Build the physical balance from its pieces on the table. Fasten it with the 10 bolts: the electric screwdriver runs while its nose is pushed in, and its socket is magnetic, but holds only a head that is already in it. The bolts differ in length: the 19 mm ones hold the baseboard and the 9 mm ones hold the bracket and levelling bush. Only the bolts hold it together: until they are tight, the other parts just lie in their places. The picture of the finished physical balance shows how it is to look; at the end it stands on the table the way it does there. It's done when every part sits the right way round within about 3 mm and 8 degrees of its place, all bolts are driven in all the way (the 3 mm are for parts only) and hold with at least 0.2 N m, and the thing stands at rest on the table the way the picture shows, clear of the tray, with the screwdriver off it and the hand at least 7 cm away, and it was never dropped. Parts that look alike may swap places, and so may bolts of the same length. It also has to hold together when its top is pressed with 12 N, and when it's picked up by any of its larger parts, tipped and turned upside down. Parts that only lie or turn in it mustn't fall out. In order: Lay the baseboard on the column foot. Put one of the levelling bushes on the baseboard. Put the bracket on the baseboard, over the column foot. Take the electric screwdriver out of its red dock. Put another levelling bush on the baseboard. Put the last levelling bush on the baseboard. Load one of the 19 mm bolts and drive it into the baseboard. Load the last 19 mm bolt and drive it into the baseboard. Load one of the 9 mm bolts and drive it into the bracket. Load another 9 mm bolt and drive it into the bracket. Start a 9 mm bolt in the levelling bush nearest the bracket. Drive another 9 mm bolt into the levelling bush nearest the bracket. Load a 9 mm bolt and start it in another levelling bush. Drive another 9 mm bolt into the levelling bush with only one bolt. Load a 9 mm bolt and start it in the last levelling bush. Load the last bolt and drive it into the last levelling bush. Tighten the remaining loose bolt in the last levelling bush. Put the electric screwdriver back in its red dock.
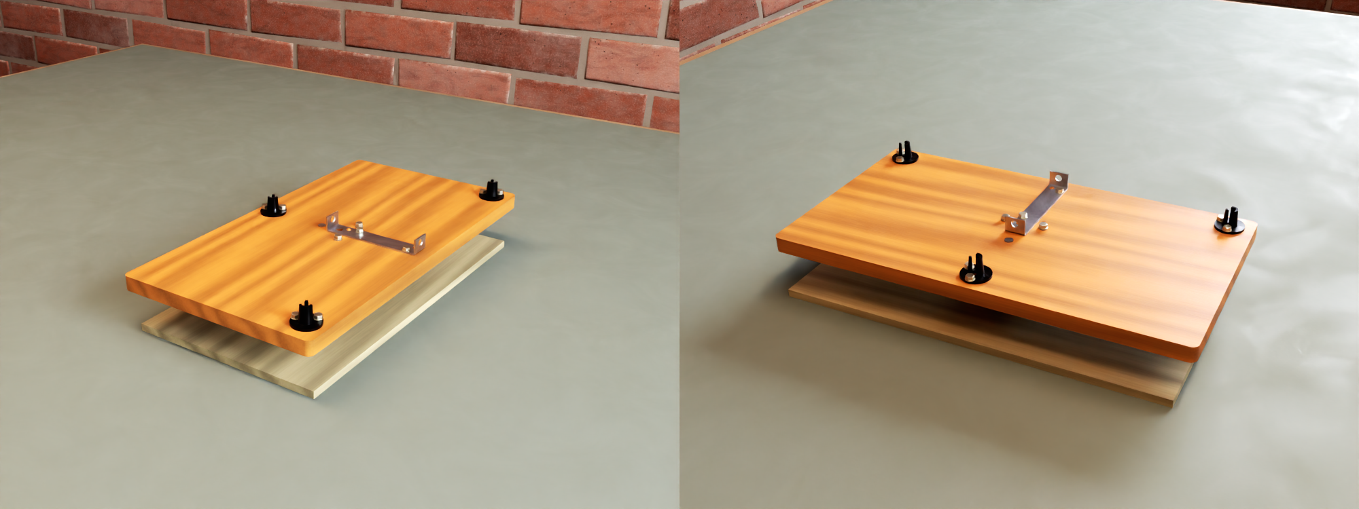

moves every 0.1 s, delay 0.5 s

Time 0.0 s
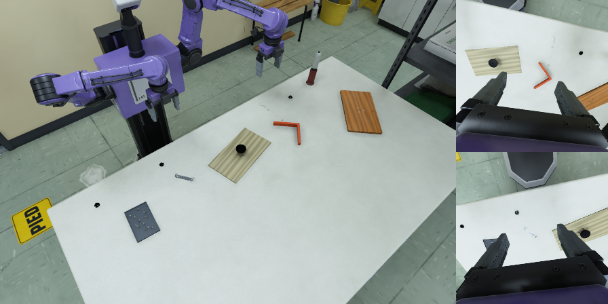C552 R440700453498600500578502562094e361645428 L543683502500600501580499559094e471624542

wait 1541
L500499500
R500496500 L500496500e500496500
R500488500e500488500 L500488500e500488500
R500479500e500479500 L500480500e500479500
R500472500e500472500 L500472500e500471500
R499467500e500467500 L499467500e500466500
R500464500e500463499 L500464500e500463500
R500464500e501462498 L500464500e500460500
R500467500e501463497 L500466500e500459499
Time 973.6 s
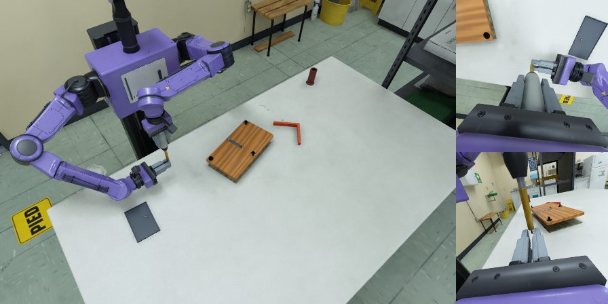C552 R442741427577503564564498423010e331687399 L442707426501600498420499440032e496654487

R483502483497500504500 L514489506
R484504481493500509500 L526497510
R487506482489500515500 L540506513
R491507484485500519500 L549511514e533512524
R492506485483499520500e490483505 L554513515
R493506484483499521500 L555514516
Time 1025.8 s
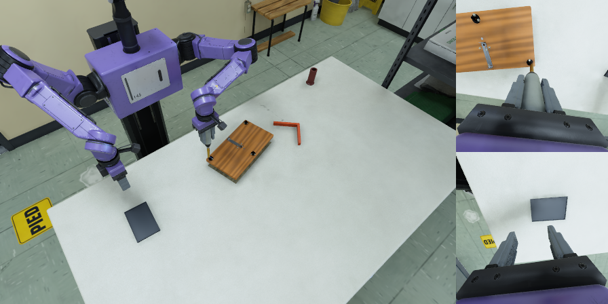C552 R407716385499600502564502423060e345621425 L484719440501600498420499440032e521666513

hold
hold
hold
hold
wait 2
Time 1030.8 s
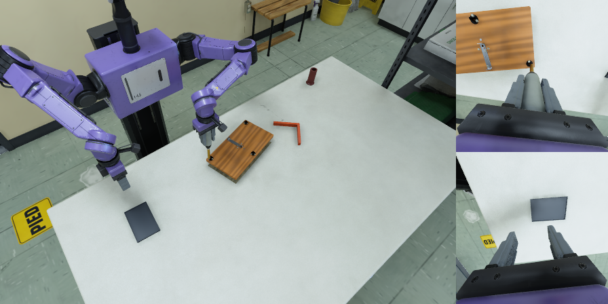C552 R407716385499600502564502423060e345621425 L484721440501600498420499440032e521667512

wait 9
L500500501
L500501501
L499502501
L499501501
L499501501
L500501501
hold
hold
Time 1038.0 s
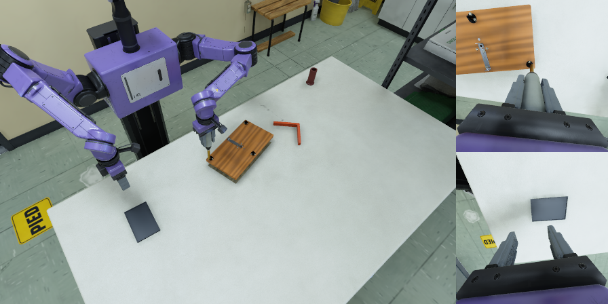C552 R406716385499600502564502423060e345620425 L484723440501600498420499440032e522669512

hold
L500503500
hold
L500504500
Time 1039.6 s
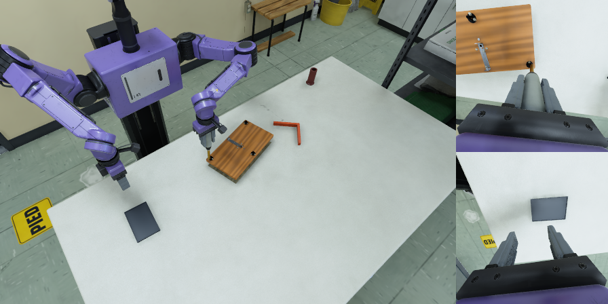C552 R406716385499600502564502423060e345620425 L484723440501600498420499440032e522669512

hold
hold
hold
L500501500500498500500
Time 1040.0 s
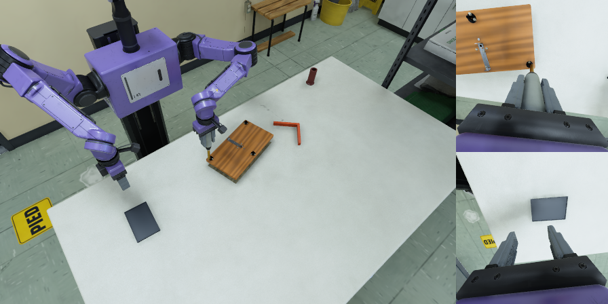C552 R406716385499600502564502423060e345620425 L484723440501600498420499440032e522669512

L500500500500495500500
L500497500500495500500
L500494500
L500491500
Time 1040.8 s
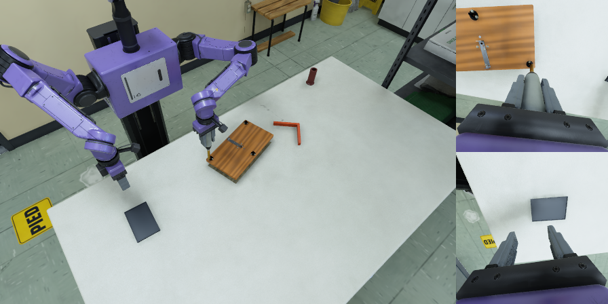C552 R407716385499600502564502423060e345620425 L484723440501600498423499437032e522668512

hold
hold
hold
hold
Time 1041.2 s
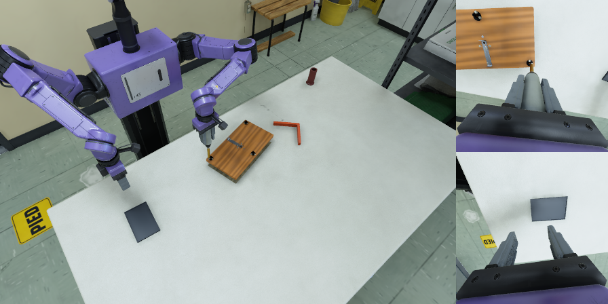C552 R407716385499600501564502423060e345620426 L484719440501600498423499437032e521665512

hold
hold
hold
hold
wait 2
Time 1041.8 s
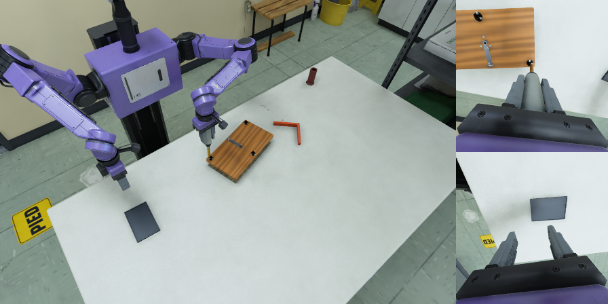C552 R407716385499600501564501423060e345620425 L484718440501600498423499436032e521665512

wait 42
L501499500
L506499500
L510499499
L510502499
L506505499
L502507500
L501506500
L500504500
L500503500
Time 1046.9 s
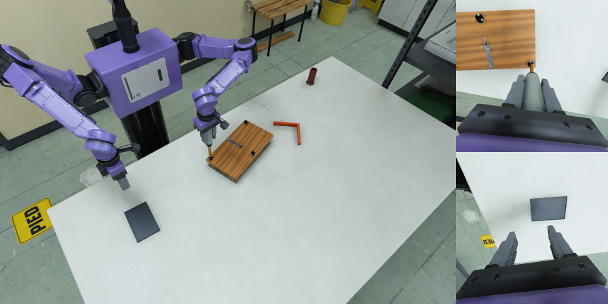C552 R407716385499600501564501423060e345620425 L486718440501600498423499436032e522665513

hold
hold
hold
hold
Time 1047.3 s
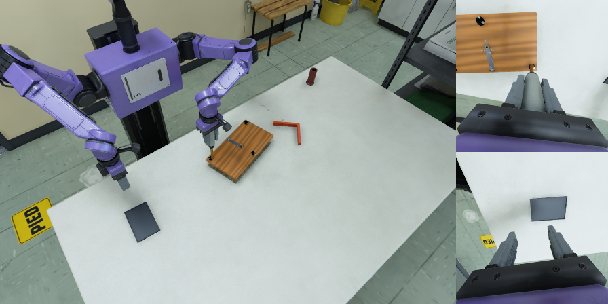C552 R407716385499600501564501423060e345620425 L487721440501600498423499436032e522667513

hold
hold
hold
hold
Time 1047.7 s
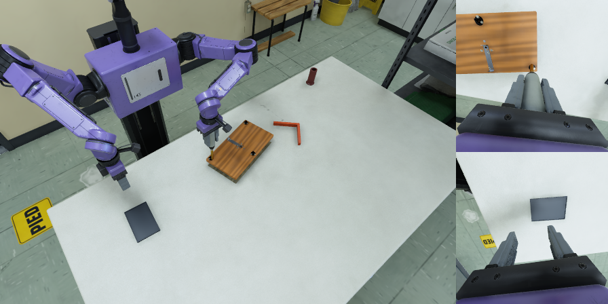C552 R407716385499600501564501423060e345620425 L487722439501600498423499436032e522667513

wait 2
L499501501
L499504501e501507500
L500505501
L500505500
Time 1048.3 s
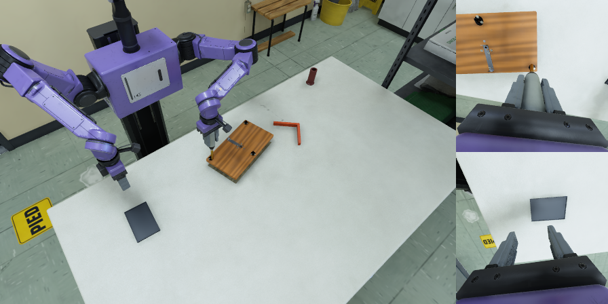C552 R407716385499600501564501423060e345620425 L487722439501600498423499436032e522667513

hold
L500504500
L500504500
hold
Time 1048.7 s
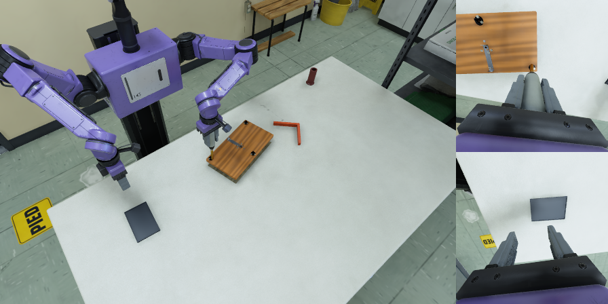C552 R407716385499600501564501423060e345620425 L487722440501600498423499436032e522668513

L500504500
hold
hold
L500504500
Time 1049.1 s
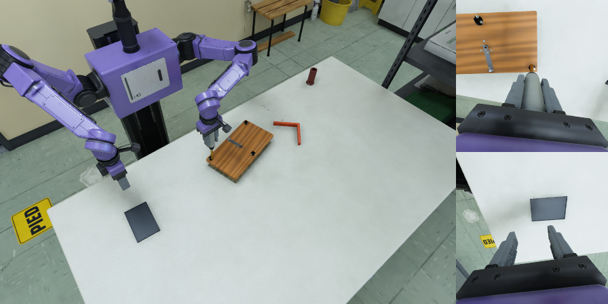C552 R407716385499600501564501423060e345620426 L487722440501600498423499436032e522669513

hold
hold
hold
L501504500
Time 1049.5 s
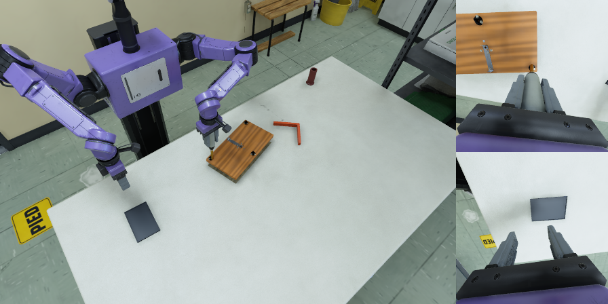C552 R407716385499600501564501423060e345620426 L487723440501600498423500436032e522669513

hold
L500504500
L500504500
hold
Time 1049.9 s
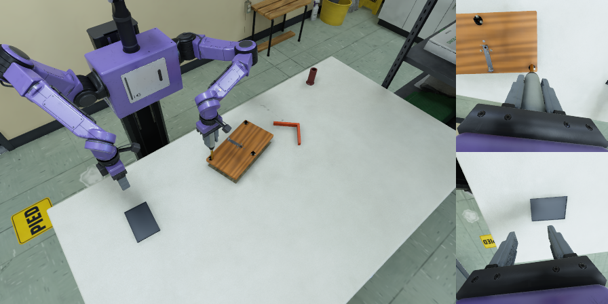C552 R407716385499600501564501423060e345620426 L487723440501600498423500436032e522669513

L500504500
hold
hold
L500504500
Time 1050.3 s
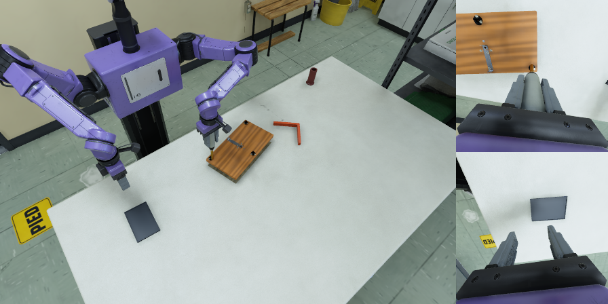C552 R406716385499600501564501423060e345620426 L487723440501600498423499436032e522669513

hold
hold
hold
hold
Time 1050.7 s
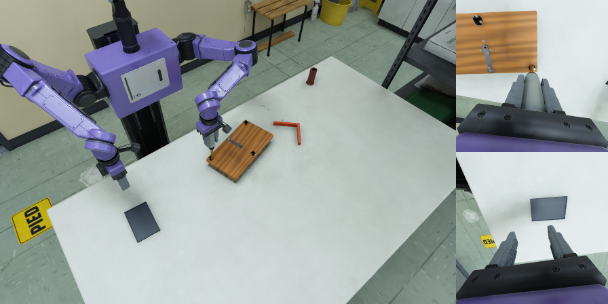C552 R406716385499600501564501423060e345620426 L487723440501600498423500436032e522669513

hold
hold
hold
hold
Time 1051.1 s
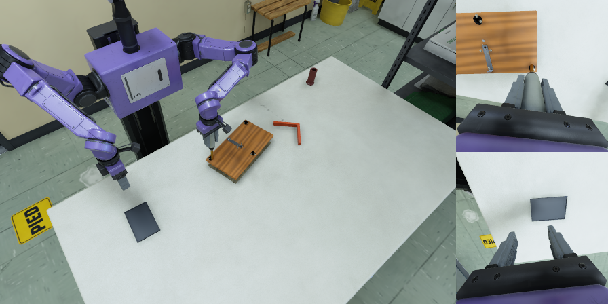C552 R407716385499600501564501423060e345620426 L487723440501600498423499436032e522669513

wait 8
L500503500500498501500
L500501500500496501500
L500498500500495500500
L500495500500496500500
L500492500
L500486500
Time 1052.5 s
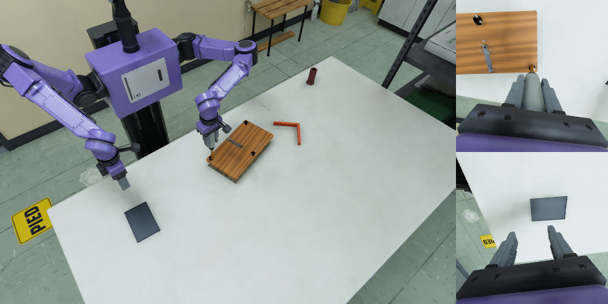C552 R407716385499600501564501423060e345620426 L487723440501600498423499436032e522669513

L499485501
L499490501
hold
hold
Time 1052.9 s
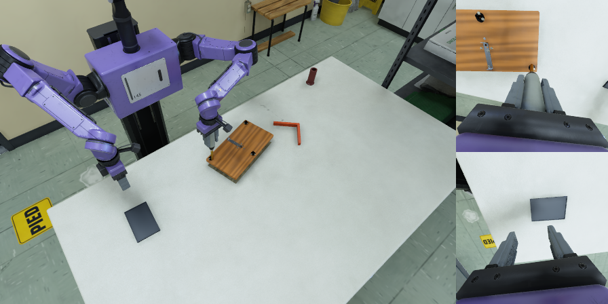C552 R407716385499600501564502423060e345620426 L487722439501600498426499432032e522668513

hold
L500499500
hold
hold
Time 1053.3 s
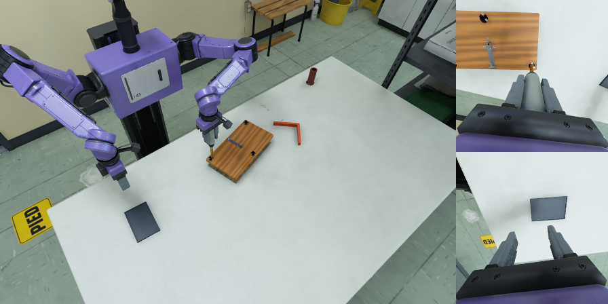C552 R407716385499600501564501423060e345620426 L487718440501600498427499432032e522665513

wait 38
L500497501
L501489501
L504480502500499500500
L514472509
L525470518500498500500e507491525
L537477528500497500500
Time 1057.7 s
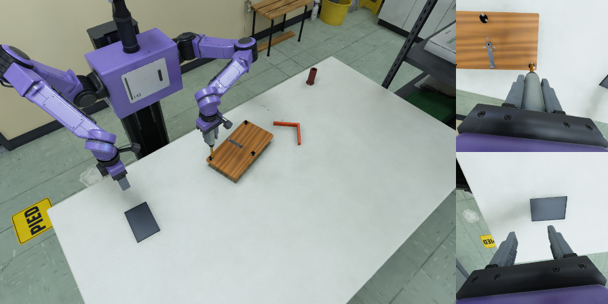C552 R407716385499600501564501423060e345620426 L487718439501600498427499432032e522665513

L543487534500497500500
L546494538500497500500
L546496539e510509546
L547496538501498500500
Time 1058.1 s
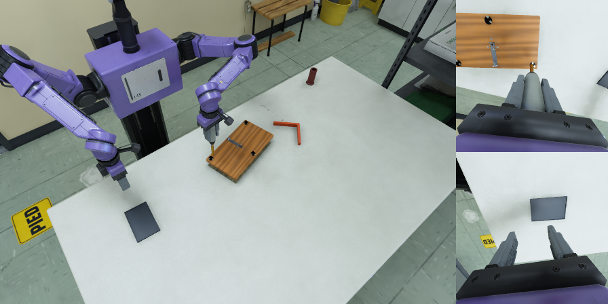C552 R407716385499600501564501423060e345620426 L490711441501600498427499432032e522661518

L547496538501498500500
L548497538501497500500
L548497538
L548497537500497499500e498512535
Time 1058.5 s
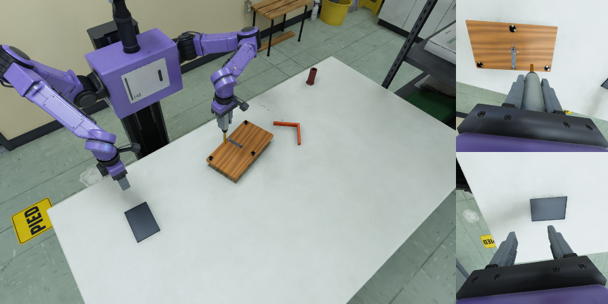C552 R407716385499600501564501423060e345621426 L503707452501600497429498429032e526662530

L549496537
L549496537501497500500
L549495537501498500500
L549496536501497500500
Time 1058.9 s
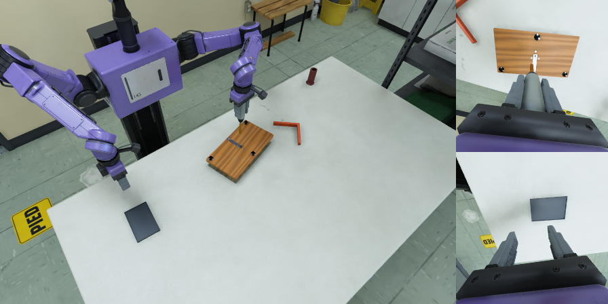C552 R407716385499600501564502423060e345620425 L522705467500600497432498427032e528666549

L548496536500497499500
L548497536
L547496536500498499500
L548496537500498500500
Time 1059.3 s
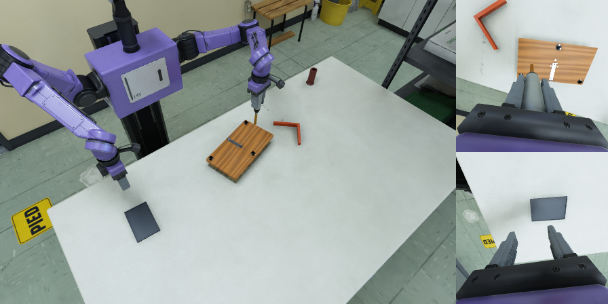C552 R407716385499600501564501423060e345620425 L538704479501600497433498425032e527669558

L548496537500497500500
L546497535e499505502
L542497532501498499500
L533497524501498499500
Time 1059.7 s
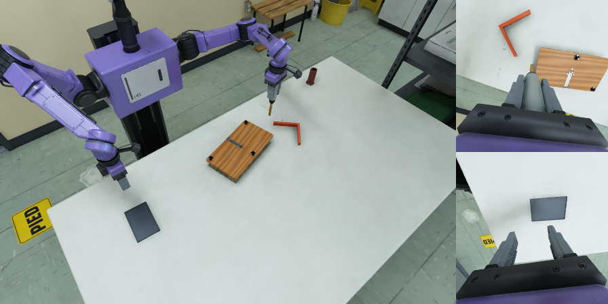C552 R407716385499600501564501423060e345620425 L557703493501600497436499423032e524671567

L523496517
L511497509
hold
hold
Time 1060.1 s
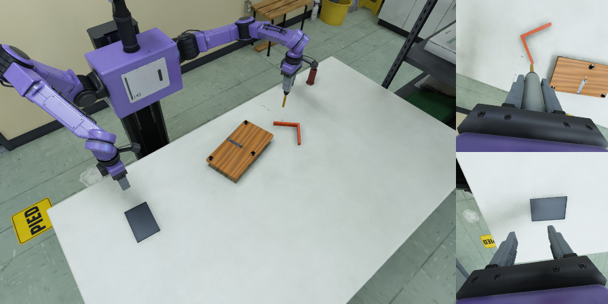C552 R407716385499600501564501423060e345620426 L573702505500600497438498421032e524671568

hold
L500499499
hold
hold
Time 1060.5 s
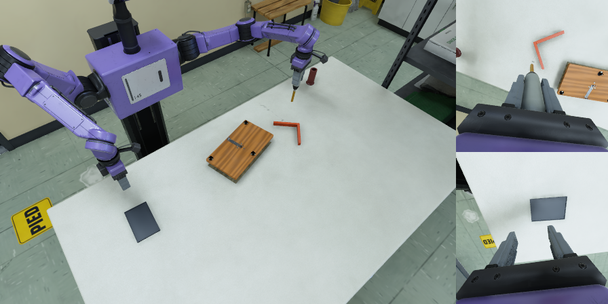C552 R407716385499600501564501423060e345621426 L582701512501600498440499420032e524672567

hold
hold
hold
hold
